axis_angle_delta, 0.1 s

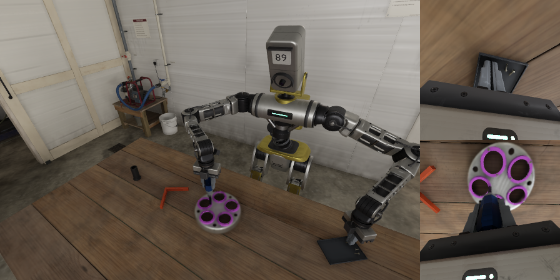R 479 -177 174, 0 0 -100, -25 97 0, 33. L 324 403 15, 0 0 -100, 76 65 0, 2. Base. Camera 1021 246 854, -68 -50 -54, -55 83 -7

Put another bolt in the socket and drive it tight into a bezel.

right position: 0.0 0.0 0.0; rotation: -0.90 -0.38 -0.23 0.1; gripper: 2.3
left gripper: 0.4
base: 0.0 0.0 0.0
